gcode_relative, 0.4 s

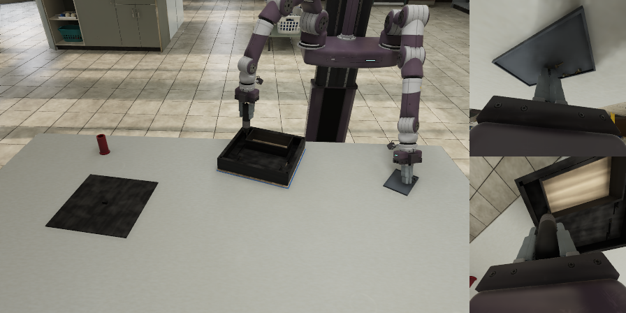R 337 -478 180, 0 0 -100, 44 90 0, 35. L 564 184 20, 41 9 -91, -21 98 0, 4. Base. Camera 1685 -453 877, -82 -5 -56, -6 100 0

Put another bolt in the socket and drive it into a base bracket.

T1 G91 G1 X0.2 Y-0.1 Z-1.1 A0.0 B0.0 C0.0 S24.9
T2 G91 G1 X1.6 Y1.0 Z-2.3 A-2.5 B12.9 C-0.2 S6.8
